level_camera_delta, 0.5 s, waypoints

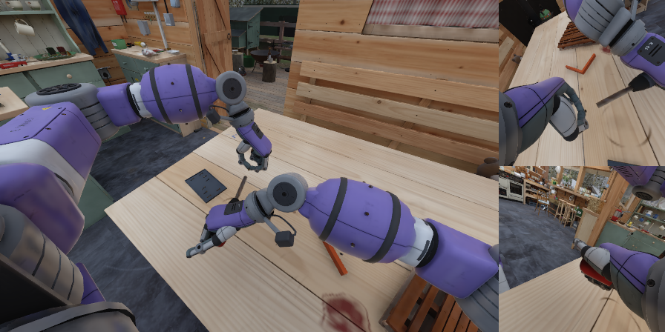R -75 410 151, -24 94 -23, -97 -21 15, 0, tips 68 94 79, 21 44 83, 5 38 77, -11 36 70. L 0 347 348, -24 97 -2, -93 -23 29, 0, tips 19 -41 106, 20 -53 107, 7 -45 63, -10 -43 55. Base. Head 36 44. Camera 507, 0 69 72, 100 0 0

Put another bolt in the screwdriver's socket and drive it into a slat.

R509497516499501494500t496502501i500499493m501501492r500503494 L500500500500500500501t500495497i501505497m500500500r500500500 B500500500 E499500
